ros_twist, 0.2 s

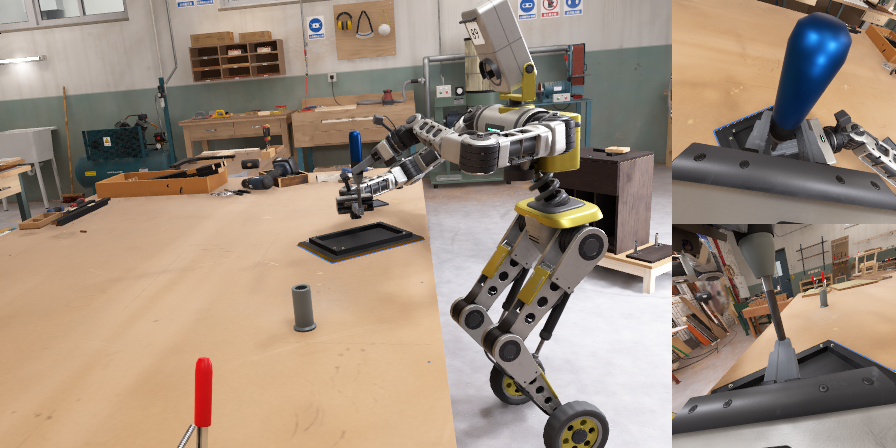R 531 -29 98, 9 100 -1, 100 -9 0, 0. L 531 -20 226, 77 -37 -52, -43 -90 1, 34. Base. Camera 937 1622 521, -19 -95 -26, -97 22 -8

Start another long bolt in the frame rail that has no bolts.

right_twist: {linear: {x: 0.001, y: 0.000, z: -0.002}, angular: {x: -0.01, y: 0.01, z: 0.00}}
right_gripper: {position: 0.014}
left_twist: {linear: {x: 0.000, y: 0.000, z: 0.000}, angular: {x: 0.00, y: 0.00, z: 0.00}}
left_gripper: {position: 0.024}
cmd_vel: {linear: {x: 0.000, y: 0.000}, angular: {z: 0.00}}
